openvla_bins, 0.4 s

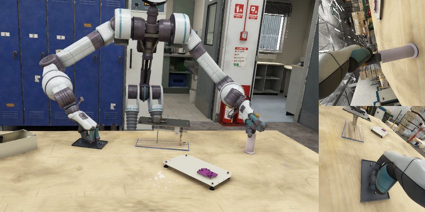R -338 183 1388, 0 94 34, 84 18 -51, 0, tips 25 49 133, 28 65 135, 9 54 83. L 513 104 1354, 79 54 -31, 42 -9 90, 0, tips 83 -118 98, 33 -101 129, 7 -105 137. Base. Camera 532, 6 -97 -24

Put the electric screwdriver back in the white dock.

128 128 128 128 128 128 0 128 128 128 128 128 128 128 128 128 124 128 128 128 128 128 0 128 128 128 128 128 128 128 128 128 128 128 128
